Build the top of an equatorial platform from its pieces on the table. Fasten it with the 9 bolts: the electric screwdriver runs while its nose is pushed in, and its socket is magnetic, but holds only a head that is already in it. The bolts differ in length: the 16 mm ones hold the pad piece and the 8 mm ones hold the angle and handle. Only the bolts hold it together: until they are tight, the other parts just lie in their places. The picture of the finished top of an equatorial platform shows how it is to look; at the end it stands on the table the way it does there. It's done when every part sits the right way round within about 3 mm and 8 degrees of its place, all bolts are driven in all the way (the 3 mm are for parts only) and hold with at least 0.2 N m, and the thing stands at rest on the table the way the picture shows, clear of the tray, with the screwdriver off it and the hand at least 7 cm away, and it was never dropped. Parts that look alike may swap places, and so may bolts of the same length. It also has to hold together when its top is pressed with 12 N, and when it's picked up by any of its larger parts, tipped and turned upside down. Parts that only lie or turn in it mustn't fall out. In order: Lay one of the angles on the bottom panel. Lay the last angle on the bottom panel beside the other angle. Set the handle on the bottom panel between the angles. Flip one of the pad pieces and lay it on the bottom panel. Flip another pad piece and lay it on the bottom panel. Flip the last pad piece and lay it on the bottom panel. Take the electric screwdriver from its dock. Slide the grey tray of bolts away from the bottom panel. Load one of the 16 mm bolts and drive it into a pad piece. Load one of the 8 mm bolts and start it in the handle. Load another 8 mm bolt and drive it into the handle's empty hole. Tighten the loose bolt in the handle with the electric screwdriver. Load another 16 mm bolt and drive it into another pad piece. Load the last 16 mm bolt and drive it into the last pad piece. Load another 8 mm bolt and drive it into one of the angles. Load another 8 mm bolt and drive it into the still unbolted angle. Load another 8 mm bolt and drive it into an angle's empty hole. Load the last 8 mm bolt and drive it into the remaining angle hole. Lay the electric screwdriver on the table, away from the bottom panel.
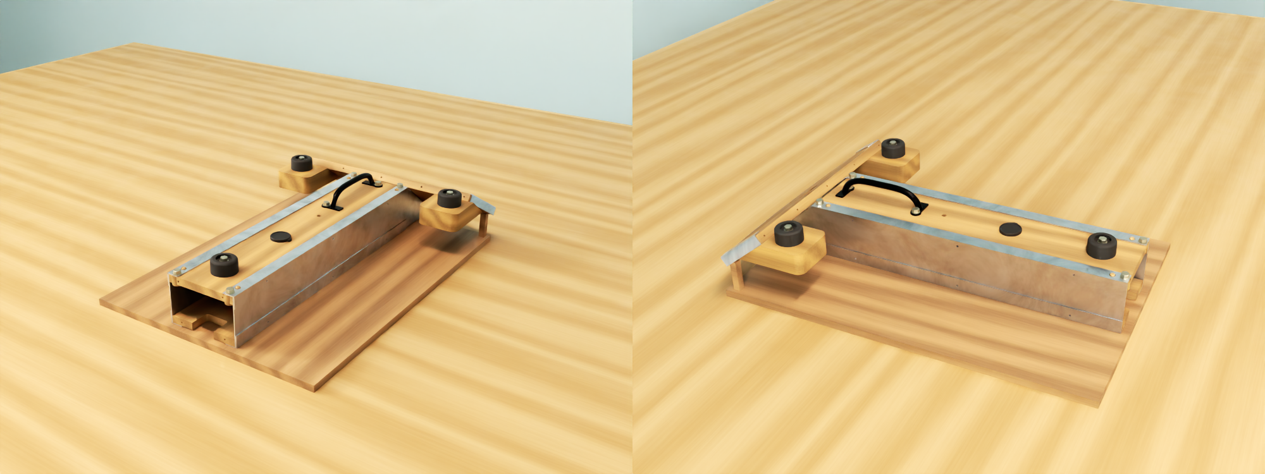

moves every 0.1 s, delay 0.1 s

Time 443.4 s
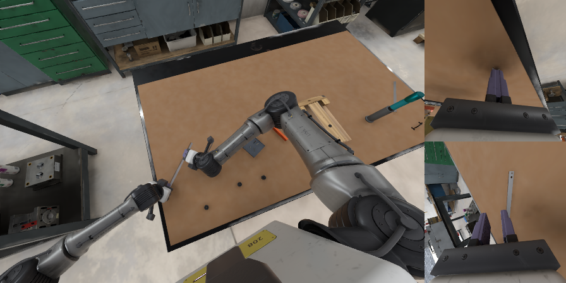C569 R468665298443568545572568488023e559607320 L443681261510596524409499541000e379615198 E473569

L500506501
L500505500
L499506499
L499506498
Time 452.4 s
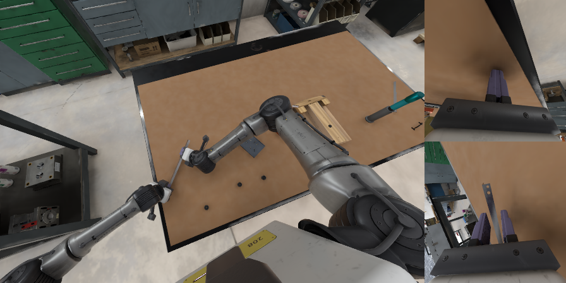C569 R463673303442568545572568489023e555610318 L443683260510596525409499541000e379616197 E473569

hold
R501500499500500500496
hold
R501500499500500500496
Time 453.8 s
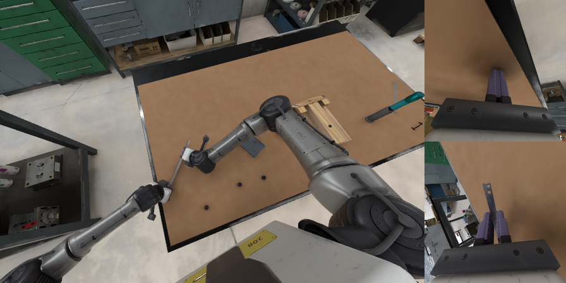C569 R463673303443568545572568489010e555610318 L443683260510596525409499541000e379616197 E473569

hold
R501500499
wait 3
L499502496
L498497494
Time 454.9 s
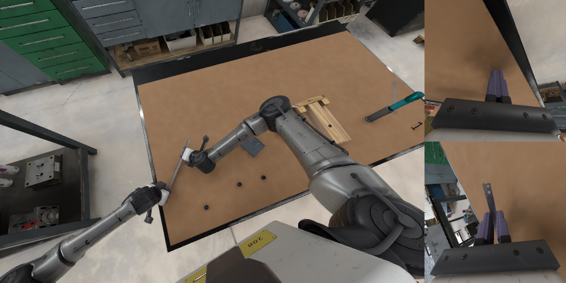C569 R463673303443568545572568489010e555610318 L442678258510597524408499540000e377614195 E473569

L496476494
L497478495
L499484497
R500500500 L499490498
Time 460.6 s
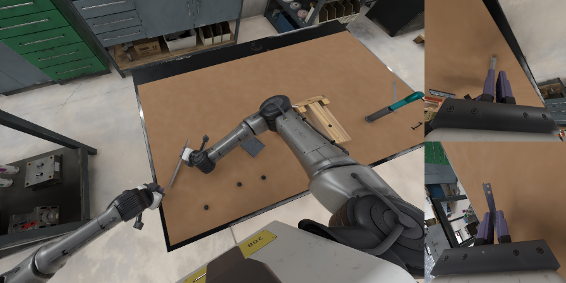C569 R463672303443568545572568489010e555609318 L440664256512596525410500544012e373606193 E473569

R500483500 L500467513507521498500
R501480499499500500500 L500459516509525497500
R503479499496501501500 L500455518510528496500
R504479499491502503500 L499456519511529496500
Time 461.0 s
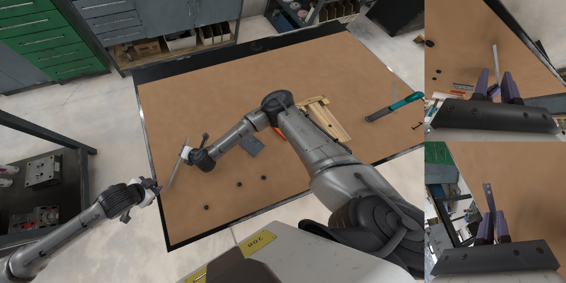C569 R463665302443568545572568488010e556605321 L440650261523593528428497569026e369597194 E473569

R506482499486503505500 L499456520512528497500
R508485499482504506500 L499455520514528497500
R510487498477505506500 L499454519515528497500e496478503
R511487497473506506500 L500453517516527497500
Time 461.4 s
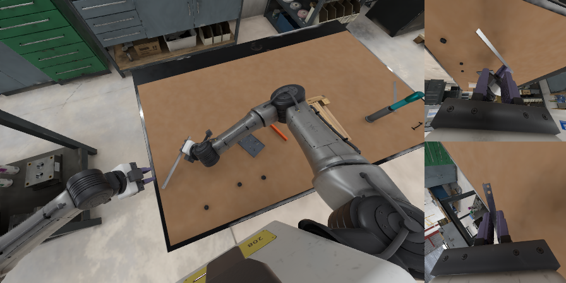C569 R466656302440572534567569472010e563601323 L439630270541586531463485591026e367587195 E473569

R511488497472507505500 L501455516517525497500
R512490497472507504500 L501460515517523498500
R513489496471507502500e521484504 L503469514515519498500
R513489497470507501500 L506478513512515498500
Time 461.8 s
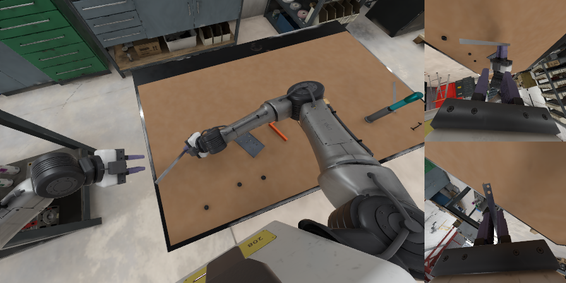C569 R475653301436576508557555439010e579599324 L444613277556576533497462592026e371582197 E473569

R513490497472506499500 L508490512508510499500
R512491497474506498500 L509499509505506500500e502500511
R510492497477505497500 L507504505
R509493497481504497500 L505504503
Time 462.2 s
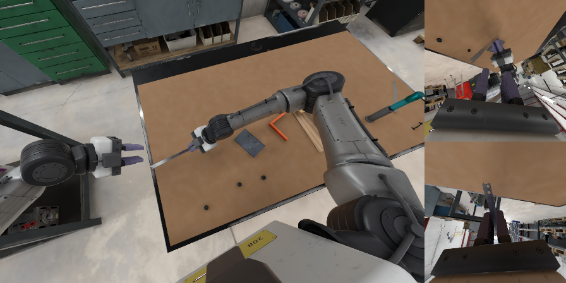C569 R476646299436574482549523416010e582589324 L442605282563570532512450586026e366581202 E473569

R506495498486503498500 L503503502
R503497498491501498500
R501498499496500499500
R500499500499500500500
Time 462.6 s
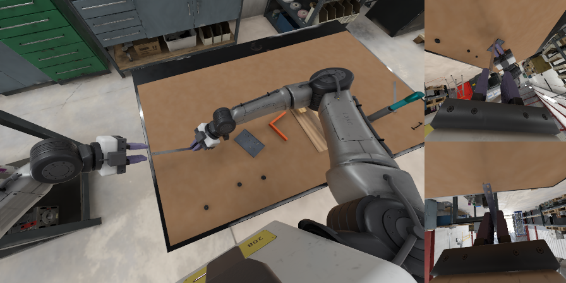C569 R479644298437571469546502411010e584586324 L444606283563570532512450586026e367582203 E473569

hold
hold
hold
hold
hold
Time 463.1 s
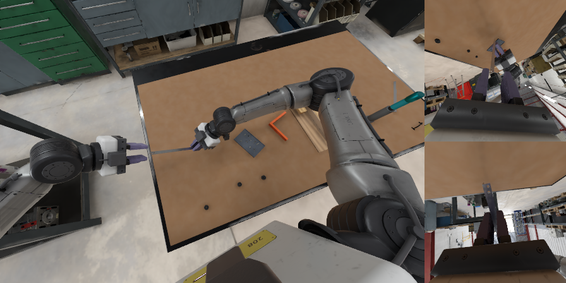C569 R479643298437571468546501411010e585586324 L444606283563570532512450586026e367582203 E473569

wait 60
L501501500
L502504500
L505508501
L509511503501500499500
R500500500 L511514505
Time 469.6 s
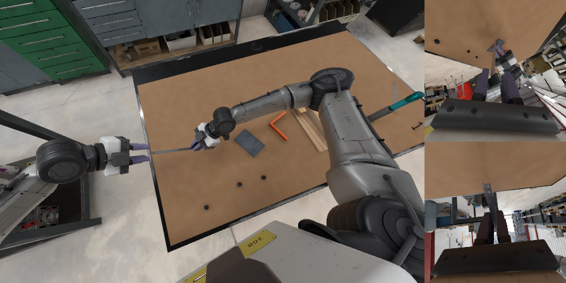C569 R479643298437571468546501411010e585586324 L445609283563570533512449585026e367582204 E473569

L511514505
L511514505
L511514505
L510513504
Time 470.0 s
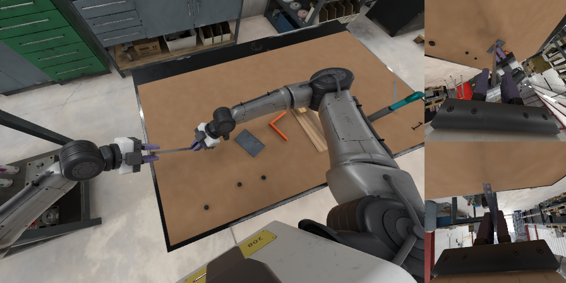C569 R479643298437571468546501411010e585586324 L450615286564570533512449585026e369586208 E473569

L508510504501500500500
L506507503
L505504502
L503502501
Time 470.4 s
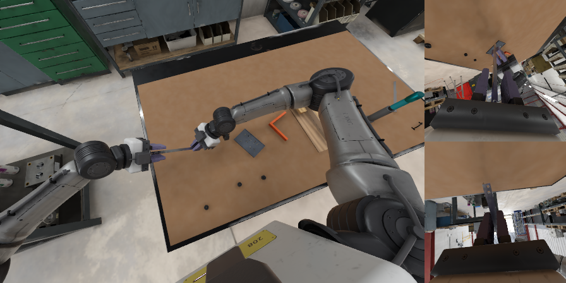C569 R479643298437571468546501411010e585586324 L454619287564569533512448585026e371589211 E473569

hold
L500501500
hold
L500500500
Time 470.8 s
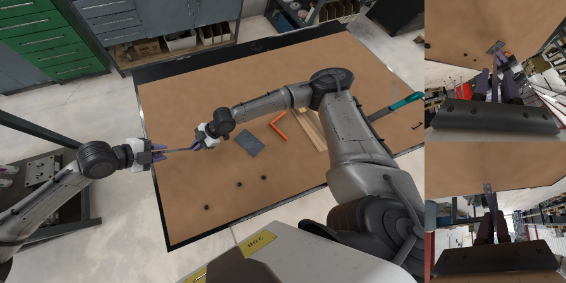C569 R479643298437571468546501411010e585586324 L454620287564569534512448585026e371590211 E473569

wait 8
L500500500500500500474
hold
hold
hold
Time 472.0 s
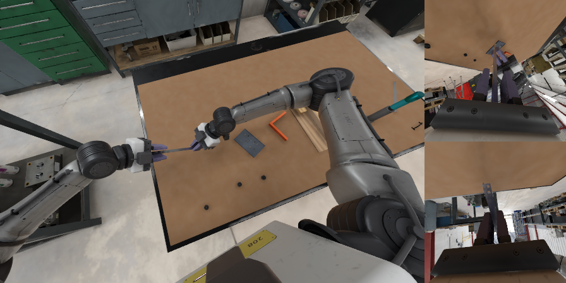C569 R479643298437571468546501411010e585586324 L454619287564569534512448585019e371590211 E473569

hold
hold
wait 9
R500500500500500500510
hold
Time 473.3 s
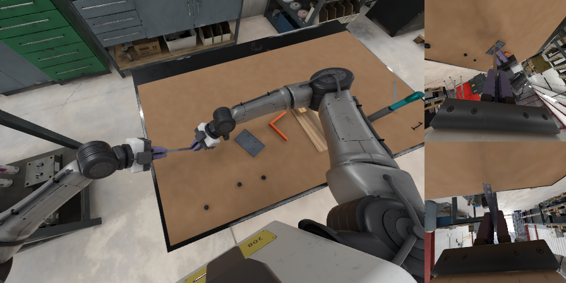C569 R479643298437571468546501411010e585586324 L454619287564569534512448585007e371590211 E473569

hold
hold
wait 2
R501499501
R502497502
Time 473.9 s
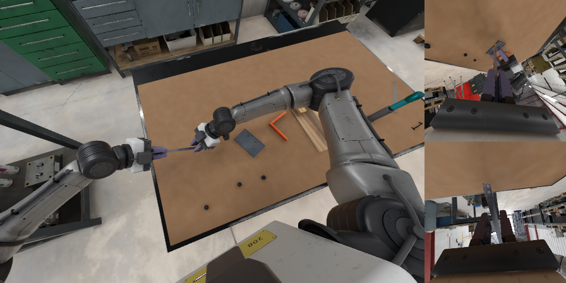C569 R479643298437571468546501411020e585586324 L454619287564569534512448585007e371590211 E473569

R505493503
R510488505
R513486507
R514486507e515488498
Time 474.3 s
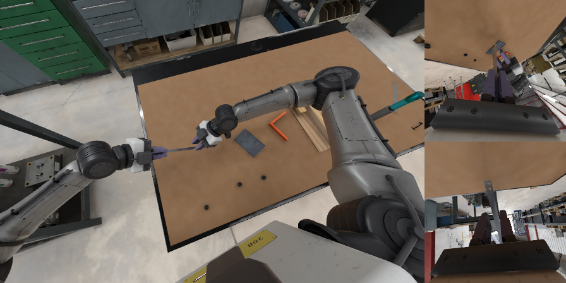C569 R481640300437571469546501411020e588585324 L454619287564569534512448585007e371590211 E473569

R511487506
R508491504
R504495502
R501498501
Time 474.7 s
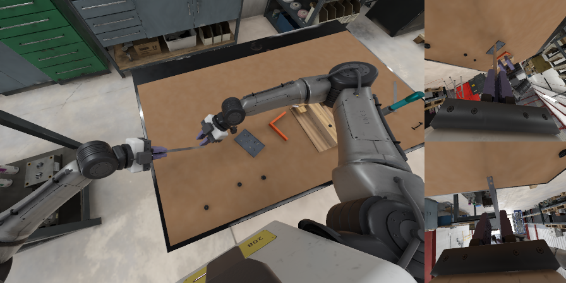C569 R486635302437571469546501411020e593580323 L454619287564569534512448585007e371590211 E473569

hold
hold
R500500500
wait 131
B500500499
B500500496
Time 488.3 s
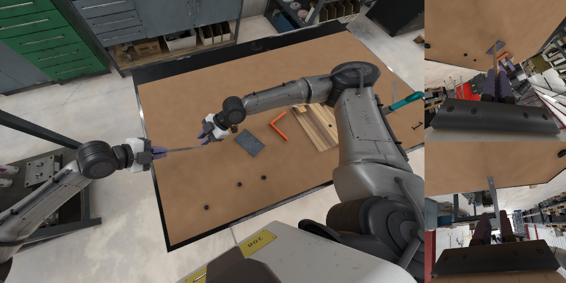C569 R487634303437571468546501411020e594580323 L454619287564569534512448585007e371590211 E473569

B500500492
B500500487
B500500483
B500500480
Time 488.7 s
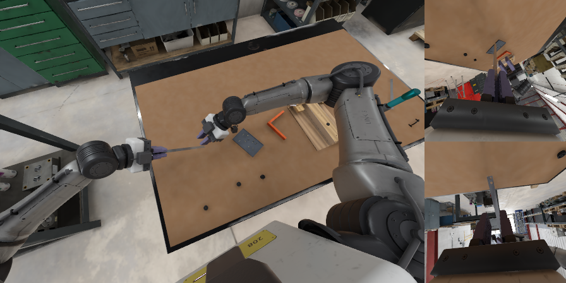C569 R487634303437571469545501411020e595580322 L455619288564569533512448585007e371590212 E473569

B500500476
B501500472
B501500468
B500500465
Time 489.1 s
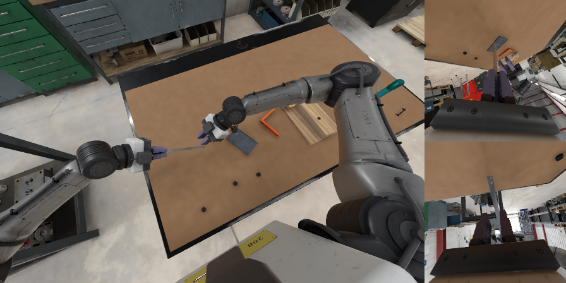C569 R492634304437571469545501411020e599580323 L459619288564569533512448585007e375590213 E473569

B500500462
B501500458
B501500454
B501500451
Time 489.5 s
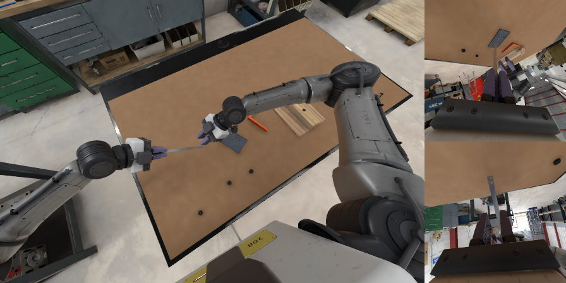C569 R488633305437571469545501411020e595579324 L455618290564569533512448585007e372589215 E473569

B501500448
B501501444
B501501441
B501500439
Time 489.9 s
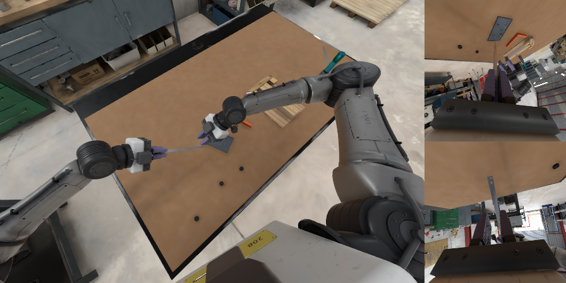C569 R492635302437571469545501411020e600581320 L460620286564569533513448584007e375591212 E473569

B502500436
B502501434
R500500500 B502501431
B502501429
